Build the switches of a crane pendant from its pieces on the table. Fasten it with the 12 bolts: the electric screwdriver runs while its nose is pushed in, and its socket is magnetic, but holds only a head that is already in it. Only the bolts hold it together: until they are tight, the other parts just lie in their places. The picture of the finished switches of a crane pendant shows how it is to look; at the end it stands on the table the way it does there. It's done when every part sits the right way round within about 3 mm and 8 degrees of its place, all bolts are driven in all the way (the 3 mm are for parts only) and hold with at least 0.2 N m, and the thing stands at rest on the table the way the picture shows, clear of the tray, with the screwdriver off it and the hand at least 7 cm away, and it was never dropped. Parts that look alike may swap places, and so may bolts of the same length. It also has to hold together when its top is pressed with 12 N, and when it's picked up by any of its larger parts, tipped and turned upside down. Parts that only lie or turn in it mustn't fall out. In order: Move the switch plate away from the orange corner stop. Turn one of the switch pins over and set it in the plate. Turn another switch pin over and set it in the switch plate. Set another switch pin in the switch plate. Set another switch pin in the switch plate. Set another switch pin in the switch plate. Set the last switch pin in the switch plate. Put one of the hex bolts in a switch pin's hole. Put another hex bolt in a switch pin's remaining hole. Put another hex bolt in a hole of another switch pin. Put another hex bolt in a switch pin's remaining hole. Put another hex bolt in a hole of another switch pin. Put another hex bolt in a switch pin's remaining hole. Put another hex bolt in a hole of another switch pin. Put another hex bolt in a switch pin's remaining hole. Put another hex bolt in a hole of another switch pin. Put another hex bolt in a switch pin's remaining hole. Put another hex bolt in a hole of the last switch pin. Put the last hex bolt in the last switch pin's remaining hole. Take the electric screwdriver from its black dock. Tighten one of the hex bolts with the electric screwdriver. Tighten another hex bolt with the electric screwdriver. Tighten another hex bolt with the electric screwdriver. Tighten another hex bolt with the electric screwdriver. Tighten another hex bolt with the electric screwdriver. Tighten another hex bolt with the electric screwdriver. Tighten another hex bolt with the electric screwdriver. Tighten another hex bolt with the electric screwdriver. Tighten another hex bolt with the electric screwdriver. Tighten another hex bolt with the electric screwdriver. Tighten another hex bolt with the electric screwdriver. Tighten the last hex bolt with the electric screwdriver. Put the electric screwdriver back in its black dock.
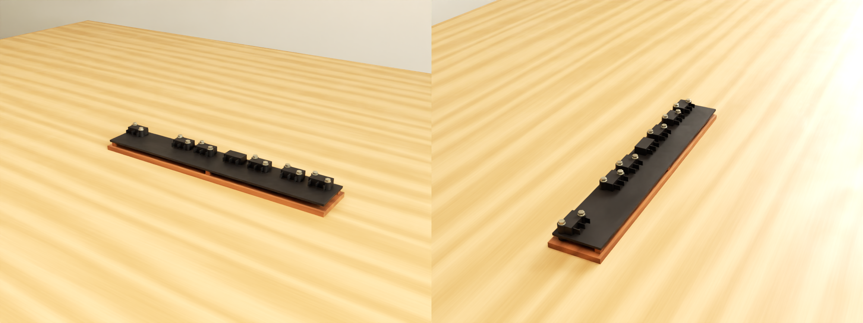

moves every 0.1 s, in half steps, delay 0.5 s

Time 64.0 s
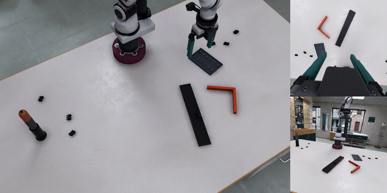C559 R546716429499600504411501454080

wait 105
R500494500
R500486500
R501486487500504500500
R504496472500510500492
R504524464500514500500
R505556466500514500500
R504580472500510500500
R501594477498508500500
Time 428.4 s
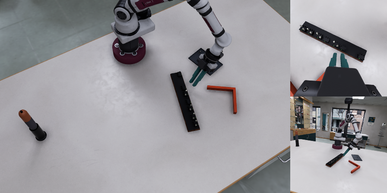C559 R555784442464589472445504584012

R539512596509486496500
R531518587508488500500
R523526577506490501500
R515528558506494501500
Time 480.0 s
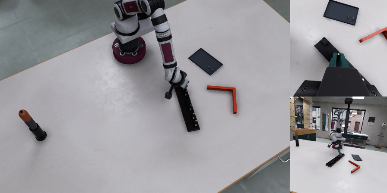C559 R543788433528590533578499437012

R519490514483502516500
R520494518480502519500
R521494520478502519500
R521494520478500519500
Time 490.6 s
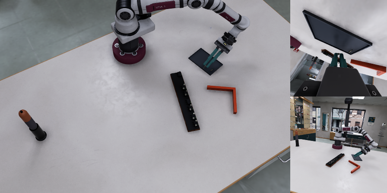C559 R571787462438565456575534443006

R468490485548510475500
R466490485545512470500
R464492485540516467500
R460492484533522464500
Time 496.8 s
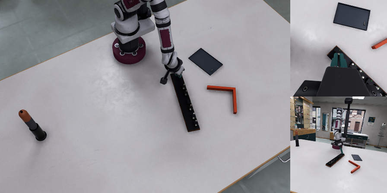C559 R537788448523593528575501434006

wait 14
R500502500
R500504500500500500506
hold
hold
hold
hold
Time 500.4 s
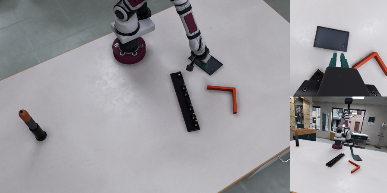C559 R572783457525594522569498427012

R502510500
R500504500
hold
hold
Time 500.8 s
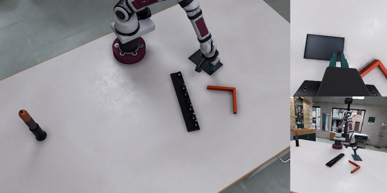C559 R579791460525594523565501424012

hold
hold
hold
hold
hold
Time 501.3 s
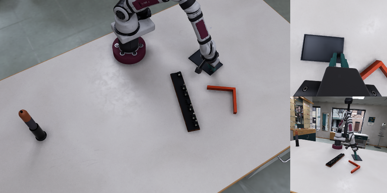C559 R579792459525594523565501424012

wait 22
R500504500
R500506500
R500506500
R500504498500500500497
R498500500500506500507
R498498502500510500500
R498498502500512500500
R498500502500512500500
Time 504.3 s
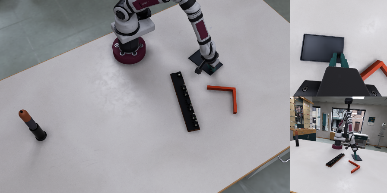C559 R579793460525594523565501424012

R498502500
R500506500
R500508500
R500506500
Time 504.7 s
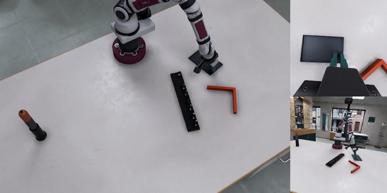C559 R579792460527594522560501420009

hold
R500502498
R500502498500500500497
hold
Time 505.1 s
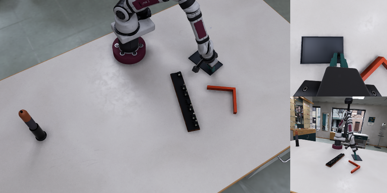C559 R578793460527594521558501418009

hold
hold
hold
hold
hold
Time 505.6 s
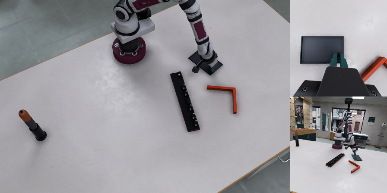C559 R578794460527594521558501418006

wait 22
R500500500
R498494500500500502500
R494486499503502503500
R485482497508502508500
R474482495511502514500
R460480494513504522500
R447478493513504532500
R443480492507502541500
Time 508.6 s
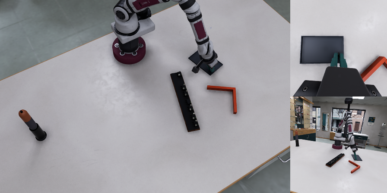C559 R578793460527594521558502418006

R443482490500500547500
R444486490491498551500
R449490491484496551500
R453490492478496550500
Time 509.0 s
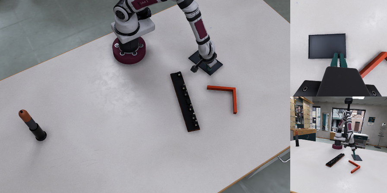C559 R571789459516595528554516418006

R457490493471496547500
R461492492467494544500
R464494494466494542500
R466496495464494541500
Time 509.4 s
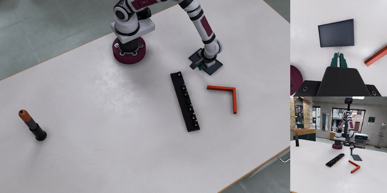C559 R558785456479595525546532417006

R471498496461492537500
R473500498461490535500
R473500498460490533500
R475500497463490529500
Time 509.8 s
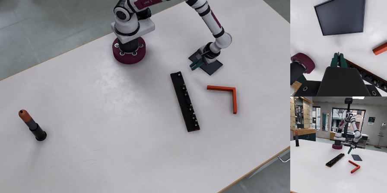C559 R551782455453588506539527412006

R479502498468490523500
R485504499475490518500
R488506501480492513500
R492508500486494509500
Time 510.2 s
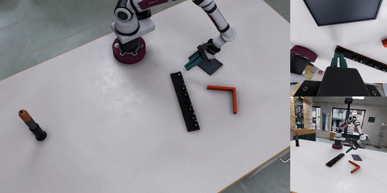C559 R545781455431570480539512409006

R494512499489496506500
R496512501
R498508500498498500500
R500504500
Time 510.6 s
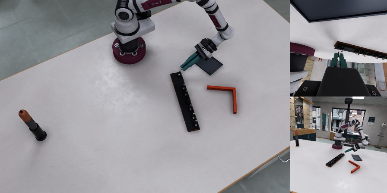C559 R541781455424552461545499410006

hold
hold
hold
hold
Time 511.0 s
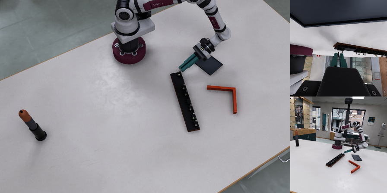C559 R540784455423546456547495412006

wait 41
R500502500
R498504500
R498506502
hold
R502502500
hold
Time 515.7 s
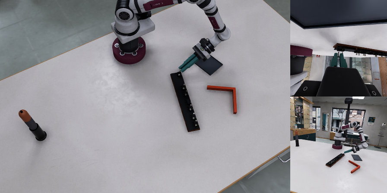C559 R540784455423546456547495412006

R500502500
hold
R500502500
hold
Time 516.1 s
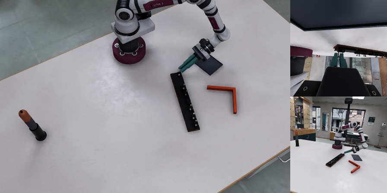C559 R540785455423546456547495412006

R500502500
hold
R500502500
hold
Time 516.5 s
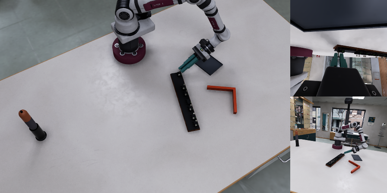C559 R540785455423546456547495412006

hold
hold
hold
hold
hold
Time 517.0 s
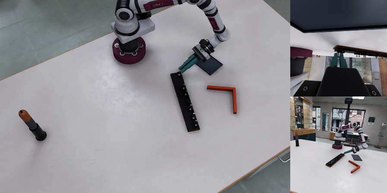C559 R540786455423546456547495412006

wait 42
R500502500
R500504500
R500506500
R500506500500500500506
hold
R500502498
hold
R500500500
R500494500
